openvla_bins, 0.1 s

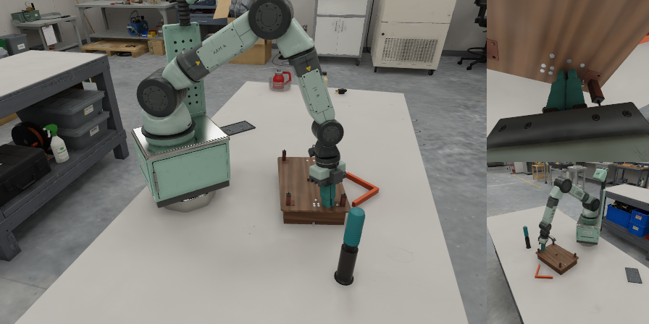R 252 118 983, 11 92 38, 88 -26 39, 5. Camera 697, -2 -85 -52

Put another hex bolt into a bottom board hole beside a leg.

128 127 128 128 128 128 0
